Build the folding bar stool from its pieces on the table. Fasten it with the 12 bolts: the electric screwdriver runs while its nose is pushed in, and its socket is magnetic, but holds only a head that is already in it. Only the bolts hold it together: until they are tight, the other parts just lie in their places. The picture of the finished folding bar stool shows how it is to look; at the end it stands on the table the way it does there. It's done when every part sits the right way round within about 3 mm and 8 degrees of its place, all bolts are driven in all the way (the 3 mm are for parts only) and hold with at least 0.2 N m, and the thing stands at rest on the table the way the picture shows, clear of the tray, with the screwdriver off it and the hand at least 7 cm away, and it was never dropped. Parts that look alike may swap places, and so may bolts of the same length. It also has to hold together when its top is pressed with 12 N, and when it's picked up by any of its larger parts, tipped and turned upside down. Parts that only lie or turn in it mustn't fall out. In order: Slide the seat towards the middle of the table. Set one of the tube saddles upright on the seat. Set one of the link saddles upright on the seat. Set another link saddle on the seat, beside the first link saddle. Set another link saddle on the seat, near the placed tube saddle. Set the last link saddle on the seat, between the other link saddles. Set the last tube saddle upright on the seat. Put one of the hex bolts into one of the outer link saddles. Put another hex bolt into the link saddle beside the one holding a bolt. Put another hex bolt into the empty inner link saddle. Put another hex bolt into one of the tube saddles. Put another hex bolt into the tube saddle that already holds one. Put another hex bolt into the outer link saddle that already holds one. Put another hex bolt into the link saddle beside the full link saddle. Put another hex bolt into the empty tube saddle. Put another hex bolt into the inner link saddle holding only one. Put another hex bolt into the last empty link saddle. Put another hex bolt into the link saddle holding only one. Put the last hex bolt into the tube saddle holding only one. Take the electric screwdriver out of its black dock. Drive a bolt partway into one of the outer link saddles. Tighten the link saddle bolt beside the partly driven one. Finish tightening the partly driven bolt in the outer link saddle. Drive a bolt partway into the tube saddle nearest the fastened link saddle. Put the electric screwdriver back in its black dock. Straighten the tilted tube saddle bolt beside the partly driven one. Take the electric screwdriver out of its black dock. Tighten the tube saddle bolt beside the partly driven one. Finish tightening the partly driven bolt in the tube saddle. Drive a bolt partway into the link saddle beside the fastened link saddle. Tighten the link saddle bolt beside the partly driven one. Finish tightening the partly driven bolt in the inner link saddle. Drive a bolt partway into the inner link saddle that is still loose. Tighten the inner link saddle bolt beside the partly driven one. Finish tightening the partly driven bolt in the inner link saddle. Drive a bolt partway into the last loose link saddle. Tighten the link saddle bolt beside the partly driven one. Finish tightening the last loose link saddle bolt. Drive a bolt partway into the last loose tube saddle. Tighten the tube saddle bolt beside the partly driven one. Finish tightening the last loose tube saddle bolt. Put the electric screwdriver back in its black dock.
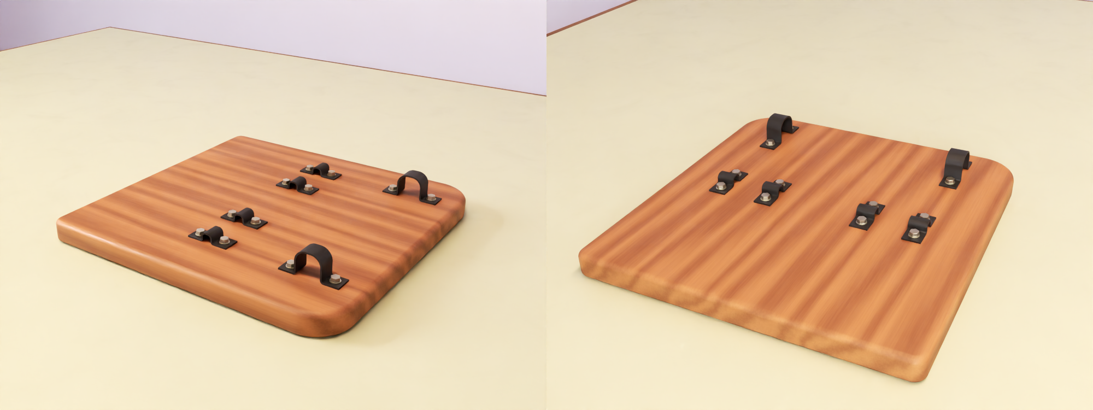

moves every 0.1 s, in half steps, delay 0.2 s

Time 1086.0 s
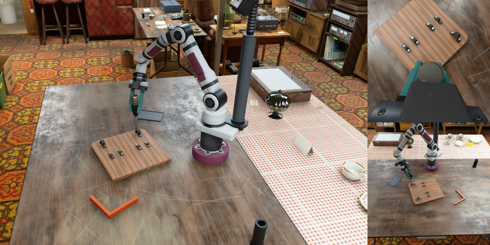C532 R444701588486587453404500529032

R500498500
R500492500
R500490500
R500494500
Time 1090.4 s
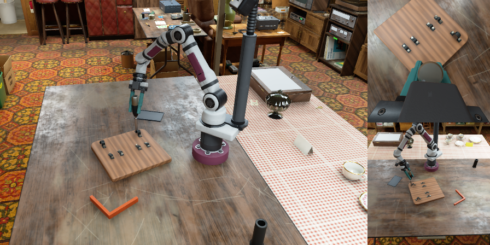C532 R444702588486587453404500529032

hold
hold
hold
hold
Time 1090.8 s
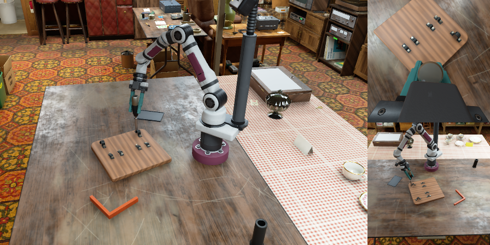C532 R444702588485587453404499529032

hold
hold
hold
hold
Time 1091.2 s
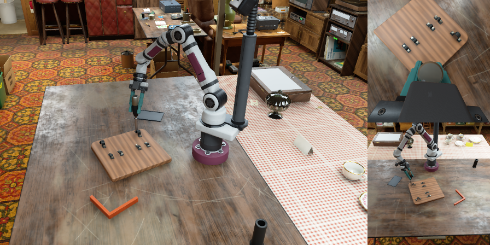C532 R444702588486587453404500529032

hold
hold
hold
hold
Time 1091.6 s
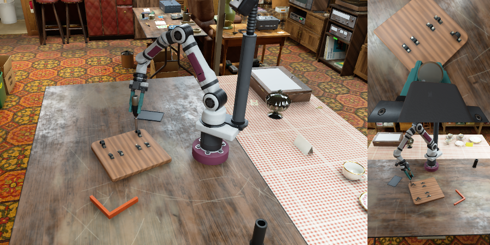C532 R444702588485587453404499529032

R500504498
hold
hold
hold
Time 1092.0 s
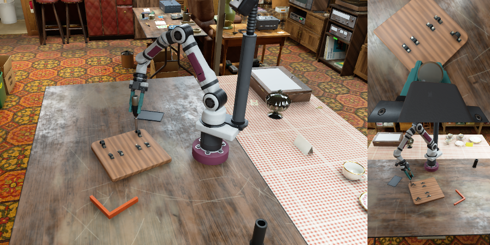C532 R444702588485587453404500529032

hold
hold
hold
hold
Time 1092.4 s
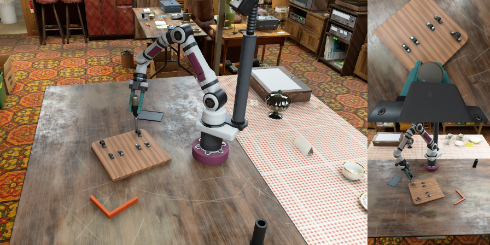C532 R444702588485587453404500529032

hold
hold
hold
hold
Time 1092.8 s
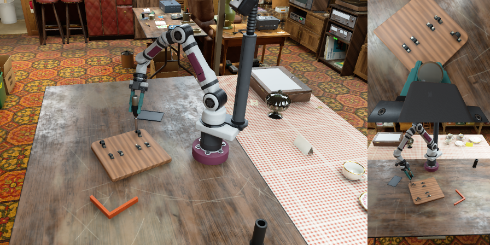C532 R444702588485587453404500529032

hold
hold
hold
hold
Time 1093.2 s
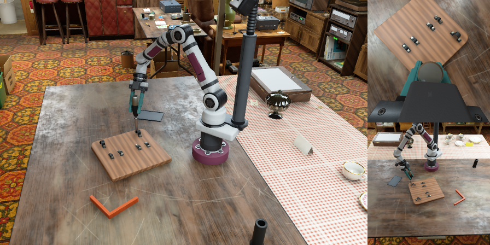C532 R444702588486587453404500529032

hold
hold
hold
hold
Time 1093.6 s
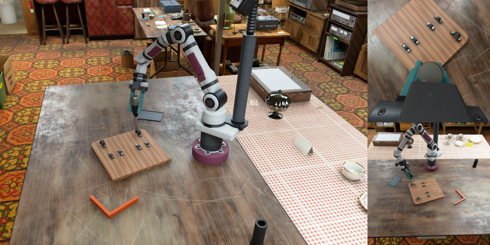C532 R444702588486587453404500529032

hold
hold
hold
hold
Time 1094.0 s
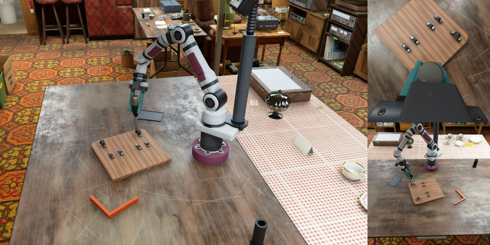C532 R444702588486587453404500529032

hold
hold
hold
hold
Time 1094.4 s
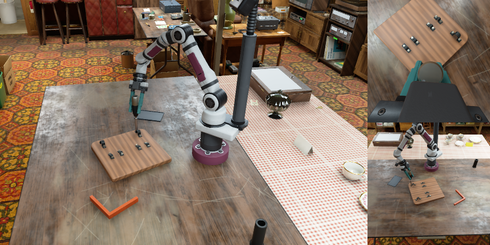C532 R444702588486587453404500529032

hold
hold
hold
hold
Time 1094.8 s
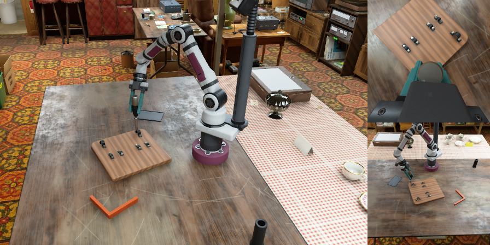C532 R444702588486587453404500529032

hold
hold
hold
R500498500
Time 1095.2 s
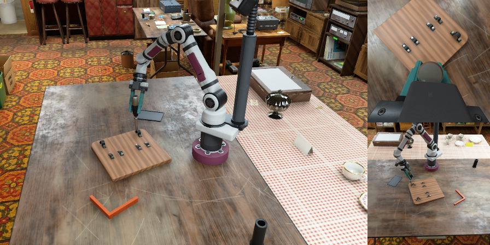C532 R444702588486587453404500529032

R500484500
R498472500
R498468500
R500476500
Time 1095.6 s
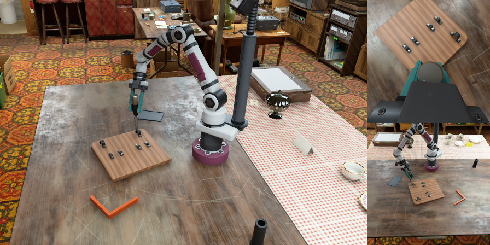C532 R444700588486587453404500529032

R500488502
hold
R500498500
hold
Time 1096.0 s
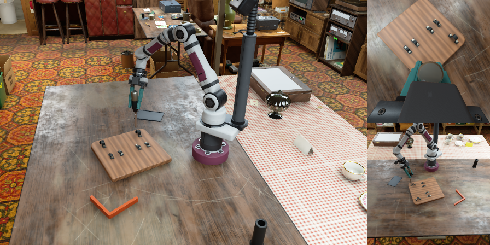C532 R444696588486587453404500529032

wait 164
R500506502
R499516504
R499520504
R500518502
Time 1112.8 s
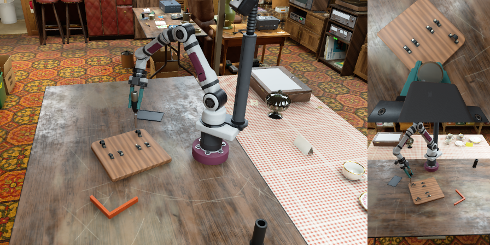C532 R444697588486587453404500529032

R500510500
hold
hold
hold
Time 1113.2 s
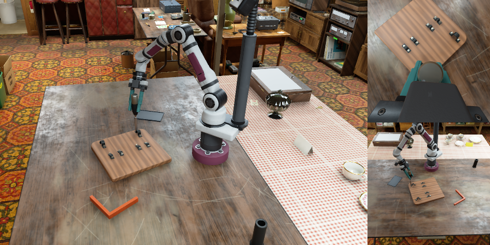C532 R444700588486587453404500529032

hold
R500500500
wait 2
R502496500
R502496498
R502496498
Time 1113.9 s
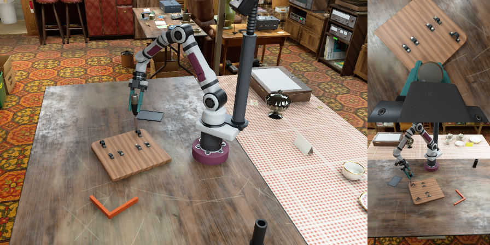C532 R444700588486587453404500529032

R502496498
R502496498
R502496498
hold
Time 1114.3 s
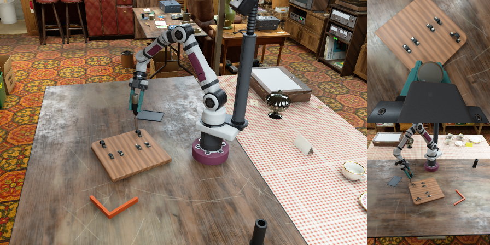C532 R445699588486587453404500529032

hold
hold
R500500500
hold
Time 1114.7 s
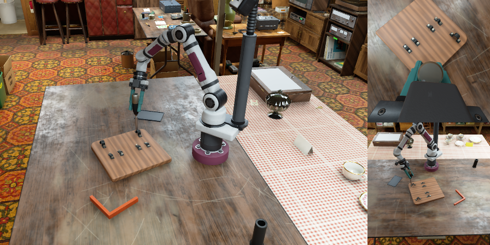C532 R445699588486587453404500529032

hold
hold
hold
hold
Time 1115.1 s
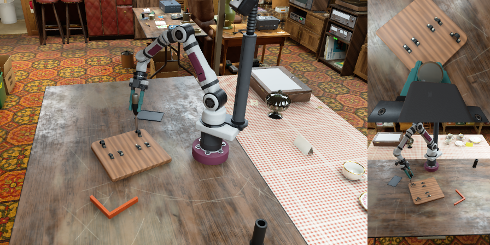C532 R445699588486587453404500529032

hold
hold
hold
hold
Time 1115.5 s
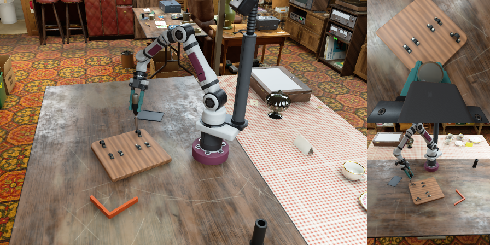C532 R445699588486587453404500529032

hold
hold
hold
hold
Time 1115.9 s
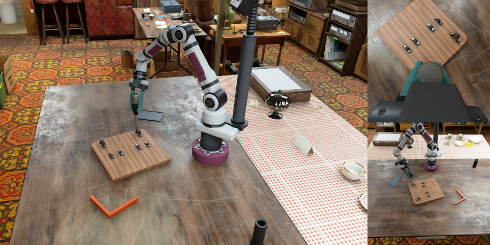C532 R445699588486587453404500529032

hold
hold
hold
hold
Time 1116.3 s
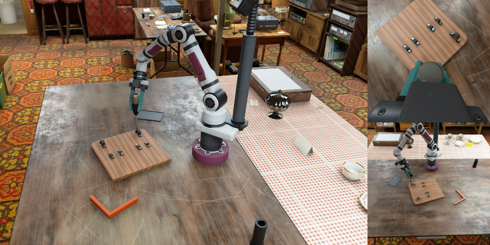C532 R445699588486587453404500529032

hold
hold
hold
hold
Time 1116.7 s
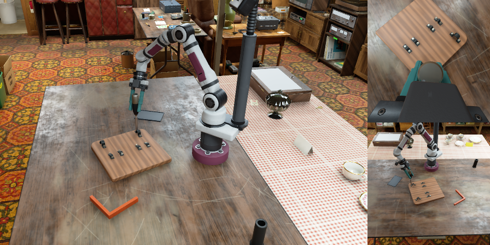C532 R445699588486587453404500529032

hold
hold
hold
hold
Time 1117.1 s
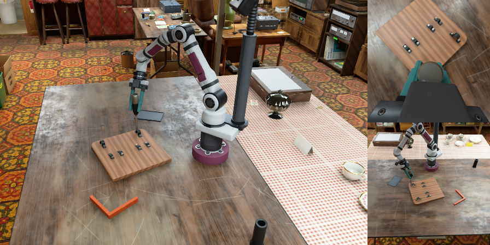C532 R445699588486587453404500529032

hold
hold
hold
hold
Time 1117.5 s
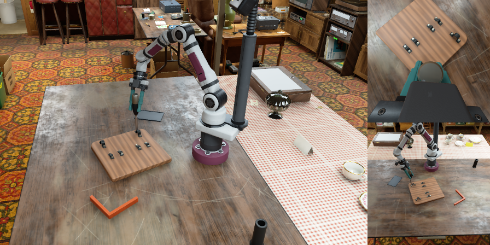C532 R445699588486587453404500529032

hold
hold
R500500500
R498502498
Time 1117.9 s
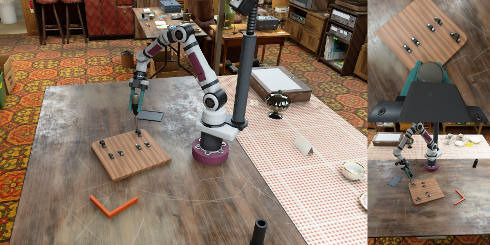C532 R445699588486587453404500529032

R498504498
hold
hold
hold
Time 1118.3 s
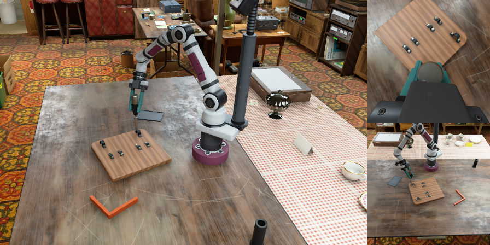C532 R444700587485587453404499529032

hold
hold
hold
hold
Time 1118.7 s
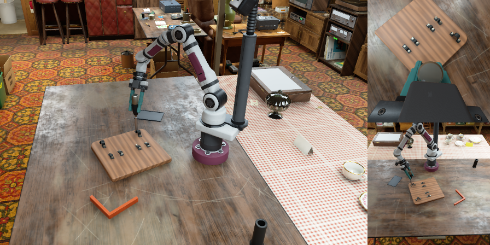C532 R444700587485587453404499529032

hold
hold
R502496498
R502494498
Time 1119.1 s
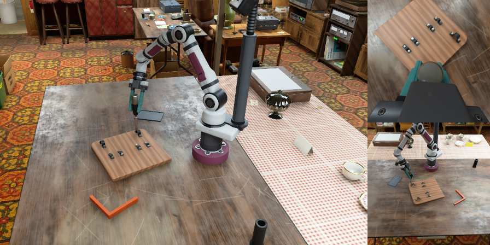C532 R444700587485587453404499529032

R503494497
R503494497
hold
hold
